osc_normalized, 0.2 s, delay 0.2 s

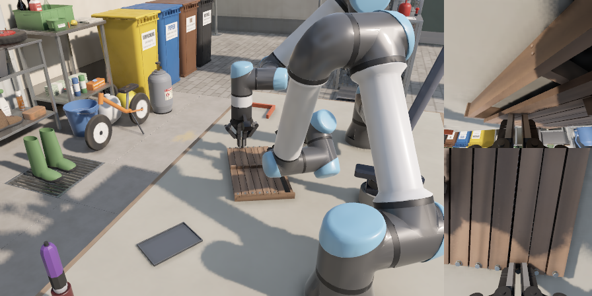R 488 -144 814, -1 0 -100, 84 54 -1, 6. L 360 -106 811, 64 -37 -68, 50 87 0, 8. Camera 72 1046 1454, 34 -82 -47, -93 -38 -2

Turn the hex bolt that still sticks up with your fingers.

[0.000, 0.000, 0.000, 0.000, 0.000, 0.000, 1.00, 0.000, 0.000, 0.000, 0.000, 0.000, 0.000, 0.80]
